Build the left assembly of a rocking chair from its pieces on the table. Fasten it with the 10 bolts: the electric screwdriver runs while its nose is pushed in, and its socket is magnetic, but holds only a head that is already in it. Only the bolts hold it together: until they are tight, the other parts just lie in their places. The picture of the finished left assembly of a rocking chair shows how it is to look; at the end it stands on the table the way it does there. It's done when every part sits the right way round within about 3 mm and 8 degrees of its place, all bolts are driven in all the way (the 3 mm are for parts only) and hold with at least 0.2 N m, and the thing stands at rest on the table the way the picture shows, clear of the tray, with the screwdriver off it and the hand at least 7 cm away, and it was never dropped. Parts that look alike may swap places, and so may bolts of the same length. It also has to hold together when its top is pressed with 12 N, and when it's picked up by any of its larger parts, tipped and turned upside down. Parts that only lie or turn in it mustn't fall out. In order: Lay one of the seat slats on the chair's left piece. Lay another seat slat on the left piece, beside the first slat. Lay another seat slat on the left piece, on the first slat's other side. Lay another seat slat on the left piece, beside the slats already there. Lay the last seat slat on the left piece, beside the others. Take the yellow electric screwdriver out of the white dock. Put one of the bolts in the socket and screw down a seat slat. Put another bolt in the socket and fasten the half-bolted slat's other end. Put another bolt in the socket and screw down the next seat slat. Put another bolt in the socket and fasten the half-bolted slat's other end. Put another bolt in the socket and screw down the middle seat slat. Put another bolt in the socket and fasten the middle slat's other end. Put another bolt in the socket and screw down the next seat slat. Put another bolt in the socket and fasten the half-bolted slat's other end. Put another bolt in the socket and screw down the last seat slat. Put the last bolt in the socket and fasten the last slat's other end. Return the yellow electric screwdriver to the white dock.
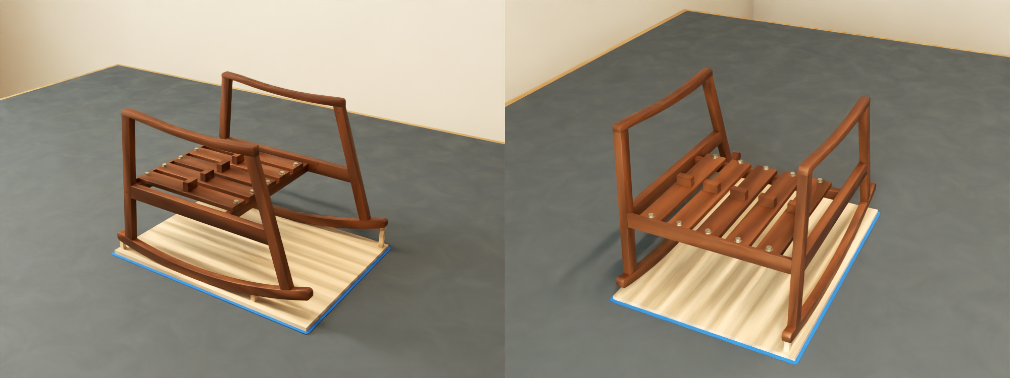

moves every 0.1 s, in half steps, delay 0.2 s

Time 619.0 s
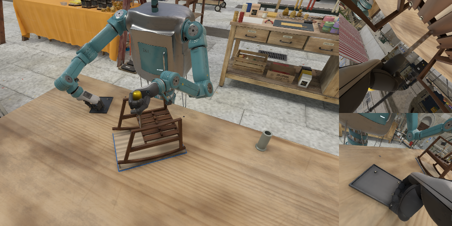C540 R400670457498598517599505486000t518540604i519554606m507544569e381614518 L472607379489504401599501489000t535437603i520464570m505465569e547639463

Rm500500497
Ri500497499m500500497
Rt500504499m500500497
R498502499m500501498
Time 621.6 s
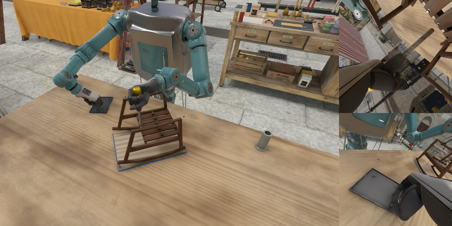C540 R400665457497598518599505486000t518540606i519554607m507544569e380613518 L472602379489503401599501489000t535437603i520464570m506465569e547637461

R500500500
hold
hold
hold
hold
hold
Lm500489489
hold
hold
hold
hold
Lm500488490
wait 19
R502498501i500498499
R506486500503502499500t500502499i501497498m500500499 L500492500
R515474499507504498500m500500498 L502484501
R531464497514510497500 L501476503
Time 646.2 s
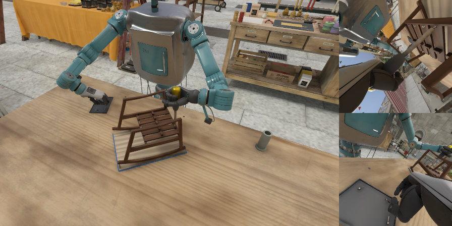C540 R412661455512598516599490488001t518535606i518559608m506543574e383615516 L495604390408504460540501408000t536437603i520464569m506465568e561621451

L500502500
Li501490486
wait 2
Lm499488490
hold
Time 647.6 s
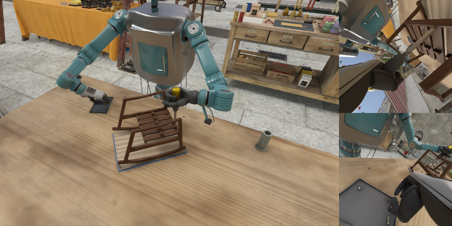C540 R412661455512598516599490488001t518535606i518559608m506543574e383615516 L495604390408503460540501408000t535437603i520464570m505465569e561621451

L500494500
hold
hold
L500502500
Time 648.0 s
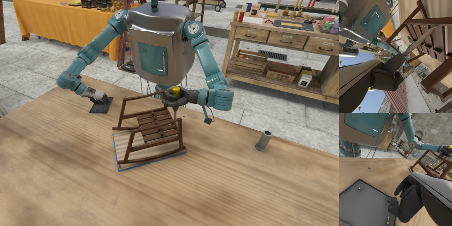C540 R412661455512598516599490488001t518535606i518559608m506543574e383615516 L495604390408503460540501408000t535437603i520464570m506465569e561621451

hold
L500502500
L500502500
hold
L500502500
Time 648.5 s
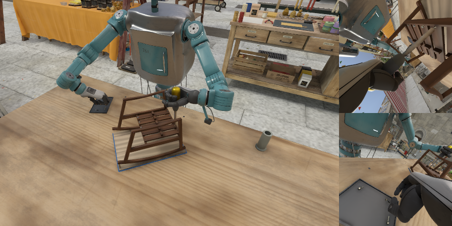C540 R412661455512598516599490488001t518535606i518559608m506543574e383615516 L495604390408503460540501408000t535437603i520464570m506465569e560621451

hold
hold
hold
Lm500489489
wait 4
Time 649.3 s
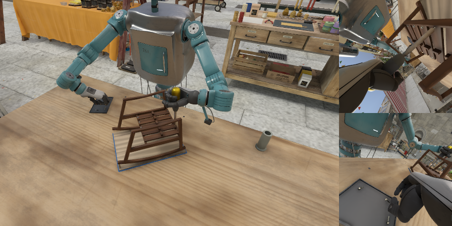C540 R412661455512598516599490488001t518535606i518559608m506543574e383615516 L495605390408504460540501408000t535437603i520464570m506465568e560621451

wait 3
L499502502
L499506502
L500508500
hold
Lm500489490
L500508500
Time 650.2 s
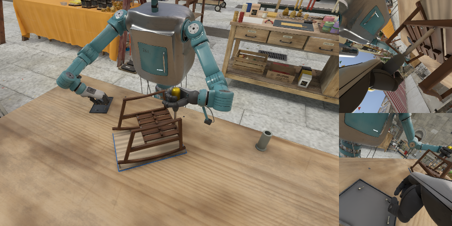C540 R412661455512598516599490488001t518535606i518559608m506543574e383615516 L495605390408504460540501408000t535437603i520464570m505465568e560621451

hold
hold
R500500500
L500508500
Li503490485
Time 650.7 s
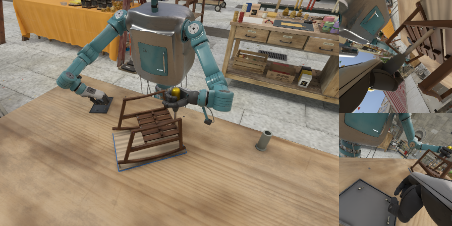C540 R412661455512598516599490488001t518535606i518559608m506543574e383615516 L495605390408504460540501408000t535437603i520464570m505465568e561621451

hold
hold
hold
Le466518500
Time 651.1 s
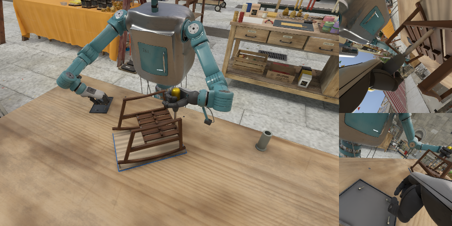C540 R412661455512598516599490488001t518535606i518559608m506543574e383615516 L495605390408504460540501408000t535437603i520464569m505465568e561622451

hold
R500504500 L498508499i502490486
R502508501
R502512501 L501508498
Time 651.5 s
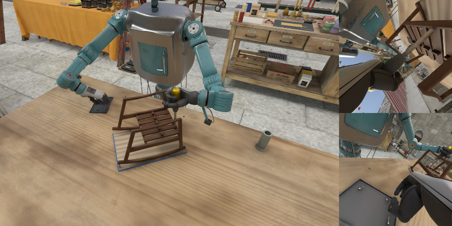C540 R412661455512598516599490488001t518535606i518559608m506543574e383615516 L495605390408504460540501408000t536437603i520464569m505465568e556623451

R500512500500498500500
R500510500 L500508500
R502510501
R502512501
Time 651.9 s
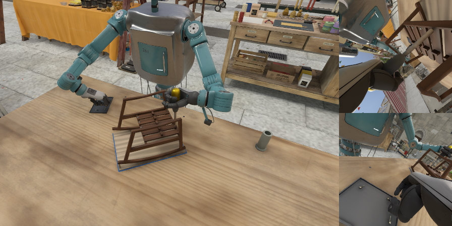C540 R412663455512598516599490488001t518535606i518559608m506543574e384616516 L495606390408504460540501408000t536437603i520464569m505465568e556623451

R500512500
R500510500 L500508500
R500510500
R500510500 Lm501488490
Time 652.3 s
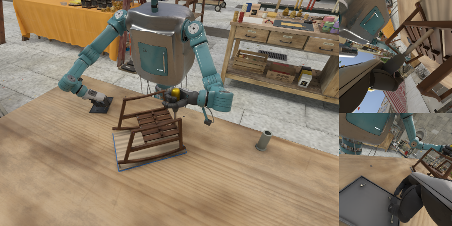C540 R412665455512598516599490488001t518535606i518559608m506543574e385616516 L495606390408504460540501408000t536437603i520464569m505465568e556624451

R501512498 L501508498
R501512498
R501510498 L500508500
R500508500
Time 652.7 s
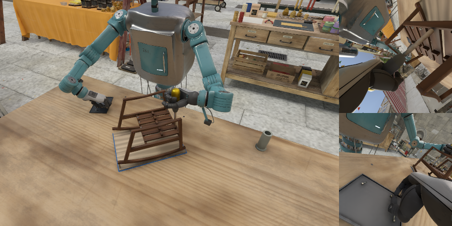C540 R412667455512598516599490488001t518535606i518559608m506543574e385617516 L495606390408504460540501408000t536437603i520464569m506465568e556624451

R500508500 L500510500
R500506500 Lm500488490
R500500500
hold
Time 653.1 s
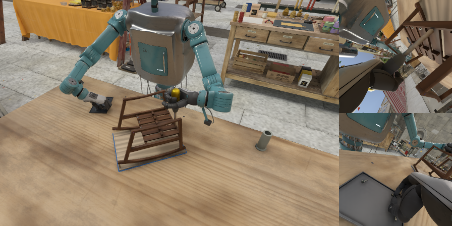C540 R412669455512598516599490488000t518535606i518559608m506543574e386617516 L495606390408504460540501408000t536437603i520464569m506465568e556624451

Li501490486
hold
hold
Li502490486
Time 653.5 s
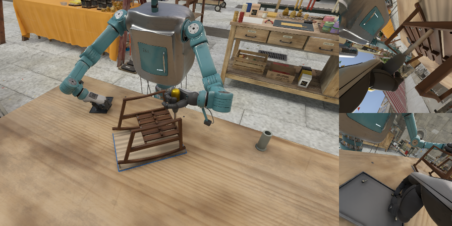C540 R412669455512598516599490488001t518535606i518559607m506543574e386617516 L495606390408504460540501408000t535437603i520464569m506465568e556624451

hold
R500502500
R500504500
R500506500t500501500i500499500 L502508501
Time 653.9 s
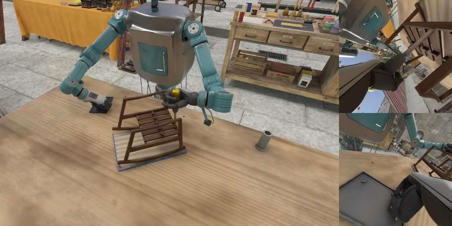C540 R412669455512598516599490488001t518535606i518559608m506543574e386617516 L495606390408504460540501408000t535437603i519464569m506465568e556624451

Rt500503499i500497499m500500499 L502508501m500488491
Rt501505498i501495498m500500497
hold
Rt500503499m500500497 L500508500
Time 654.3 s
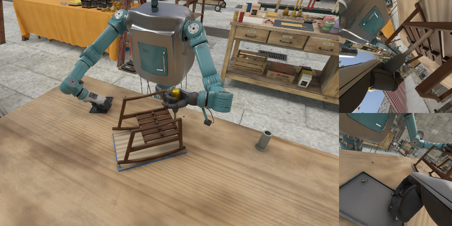C540 R412669455512598516599490488000t518537605i519557607m506543573e386618516 L495606390408504460540501408000t535437603i519464569m505465568e556624451

R501504498i500498499m500500497
Rt500502499m500500497
Rt500503499i500497499m500500497
Rm500500497 L501510498
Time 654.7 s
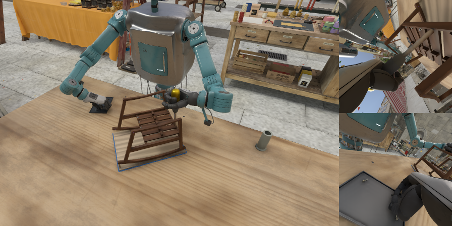C540 R412669455512598516599490488000t518540604i519554606m506543569e386618516 L495606390408504460540501408000t535437603i519464569m505465569e556624451

Rm500500497
Rm500500497
R500502500t500504499 Li503490486
Rm500501498
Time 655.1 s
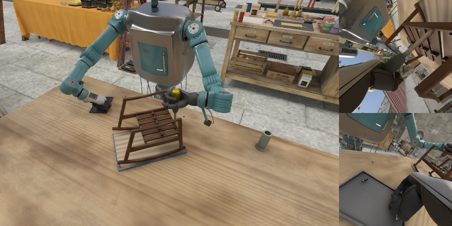C540 R412669455512598516599490489000t518540604i519554606m506543565e386618516 L495607390408504460540501408000t535437603i519464569m505465569e556624451

hold
Ri501496499m500501499
hold
hold
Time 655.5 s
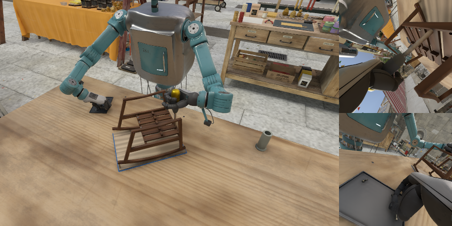C540 R412669455512598516599490488000t518540605i519554606m506544563e386618516 L495607390408504460540501408000t535437603i520464569m505465569e556624451

Rt500504498
R500498500t500503499i500498499 L500506500
R500490500t500502499 L501500498i502490486
R500482500t500500501i499500500m500500501 L503496499
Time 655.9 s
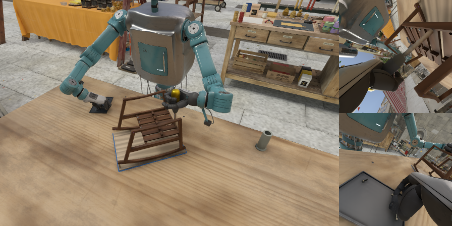C540 R412669455512598516599490488000t518541605i520554607m506545563e386618516 L495607390408504460540501408000t535437603i520464569m505465569e556624451

R500480500m500500503 L502492501
R501482498m500499504 L502488501
R501486498i500499500m500499504 L499480502
R500492500m500500503 L499476502m500489490
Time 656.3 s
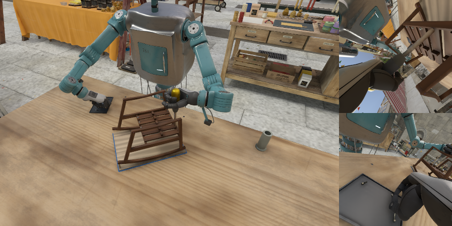C540 R412666455512598516599490488000t518540606i519554607m506544565e384617517 L495606390408504460540501408000t535437603i520464569m505465569e556624451

R500496500m500500503 L500484500
hold
hold
hold
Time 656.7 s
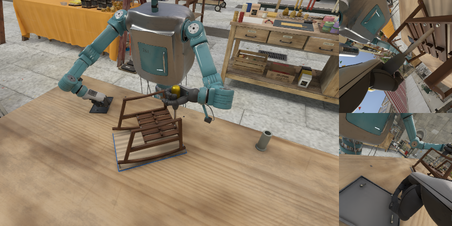C540 R412664455512598516599490488000t518540606i519554607m506544569e384616516 L495602390408503460540501408000t535437603i520464569m505465568e556623450

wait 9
L500498500
hold
Li501490487
hold
hold
hold
hold
hold
hold
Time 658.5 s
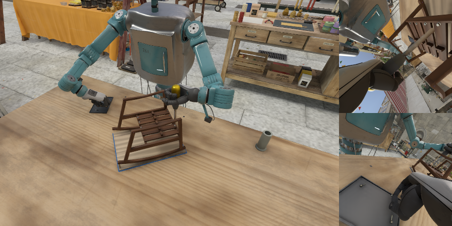C540 R412664455512598516599490488000t518540606i519554607m506543569e384616516 L495602390408503460540501408000t535437603i520464570m505465569e556622450

Li502490486
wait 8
Lm501489489
hold
hold
Li502490486
hold
hold
hold
hold
Lm500489490
hold
hold
hold
hold
hold
hold
Lm499488490
hold
hold
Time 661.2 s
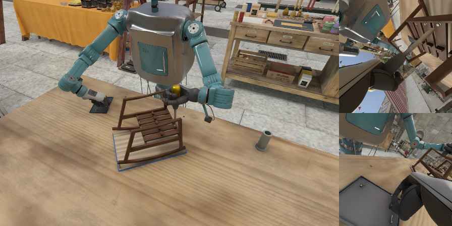C540 R412664455512598516599490488000t518540606i519554607m506543569e384616516 L495602390408503460540501408000t535437603i520464570m506465568e556622450

hold
hold
hold
Lm501489490
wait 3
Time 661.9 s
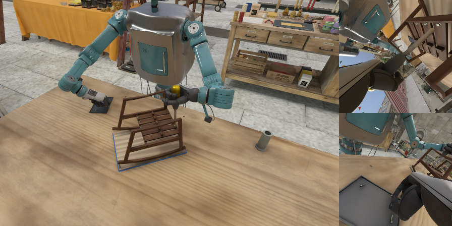C540 R412664455512598516599490488000t518540606i519554607m506543569e384616516 L495602390408503460540501408000t535437603i520464570m506465569e556622450

hold
hold
hold
hold
hold
hold
hold
hold
hold
hold
Lm500489490
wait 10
R502494501t500502499i500498499 L500496500
R507480498503502499500m500500499 L500488500i503490486
R516468497510506497500m500501498 L499480502
R531462497518512496500m500500497 L499472504
R541462494525518496500m500501498 L496466505i502490486
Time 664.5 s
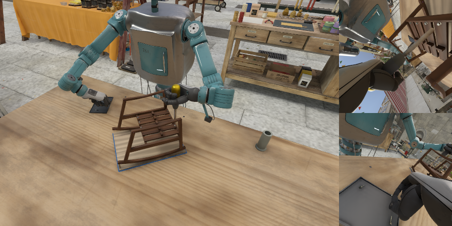C540 R413662455513598518599490487000t518540606i519554607m506543569e384615516 L495600390408503460540501408000t535437603i520464570m506465569e556622450

R539466493529520496500m500500498 L488460515
R533472493531520492500 L478458524
R528478493529520492500t500502499 L469460531
R526480495529520492500 L464462534
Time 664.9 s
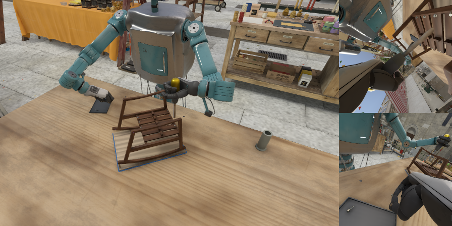C540 R421654454519592534596491473000t518540606i519554607m506544566e388613511 L493593392408504460540501408000t536437603i520464570m506465569e556621449

R521482495528520489500 L463464535500498500500m499489489
R519484494528520489500 L461466537
R517484496526520486500 L460468538
R516484497526518486500 L459470540500500500500e494504500
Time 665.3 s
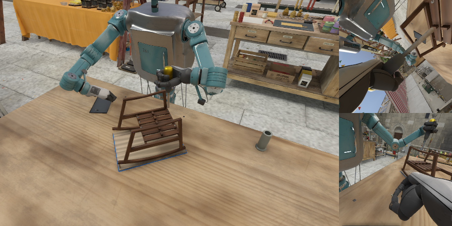C540 R427649454531582548590491457000t518541606i519554607m506544565e392612508 L486585399409504459541501409000t536437603i520464570m505465568e553622449

R514486497527518484500 L459474540500498500500
R516486497525520484500 L459478540m500489490
R516488497523520483500 L459480540500498500500i501490486
R513490499523520483500 L457480542
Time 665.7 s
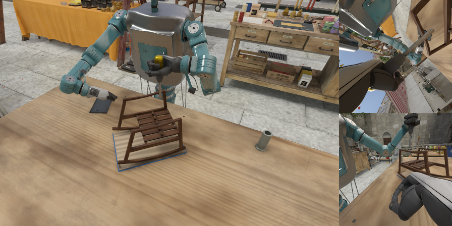C540 R431646453546567558582492444000t518541606i519554607m506544565e394613507 L477579408409504458542501409000t536437603i520464569m505465568e552624450

R515490501524520481500 L459484542500498500500m501489490
R513488500522520481500e492520521 L458486544500498500500
R513488500523520479500 L458490544500498500500i502490486
R515488501521520478500 L456492543
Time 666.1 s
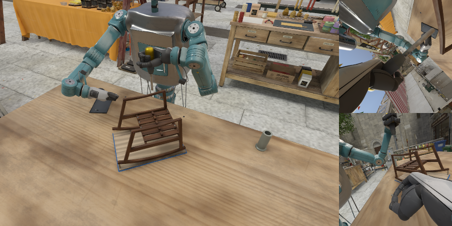C540 R434643453563549560572493431000t518541606i519554607m506544565e393618510 L468576416410503457543501410000t535437603i519464569m505465568e548625450

R515490501521520478500t500502499i500498499 L456494543500498500500
R517490500519520477500 L455496545
R517490500517520477500 L455498545
R519488501518520475500 L455500545501498498500
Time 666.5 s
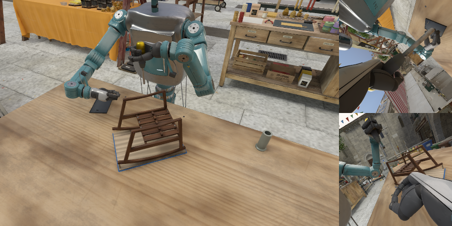C540 R438639453577529556560494420000t518541606i519554607m506544565e393624516 L459574426411503455545501411000t535437603i520464569m506465568e544626450

R519486501518520475500 L457500546
R521486501516520474500 L458500544
R523484502514520473500 L461500541
R525482501512520473500 L465502536
